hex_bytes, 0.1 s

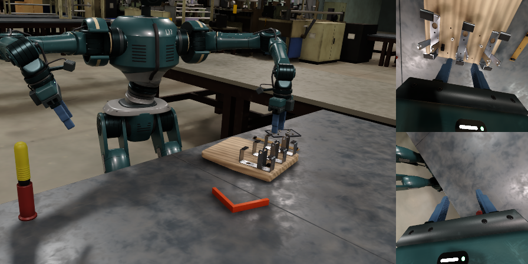R -340 329 1001, 41 88 24, 37 8 -93, 64. L 322 433 1342, 1 100 0, 59 -1 81, 45. Base. Camera 1353, 2 33 94, 100 -5 0

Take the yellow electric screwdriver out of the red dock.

70487079C7C16F38F26BE800800800800800800975800800800
